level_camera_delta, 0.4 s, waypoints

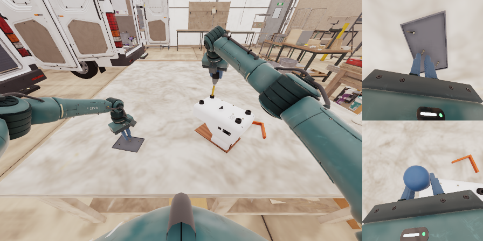R 179 217 620, 30 79 54, 87 1 -49, 36. L -297 501 457, 0 100 0, -63 0 -78, 11. Base. Head 0 40. Camera 536, 0 64 77, 100 0 0

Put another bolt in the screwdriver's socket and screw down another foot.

R501507501499500500490 L498500502500500500500 B500500500
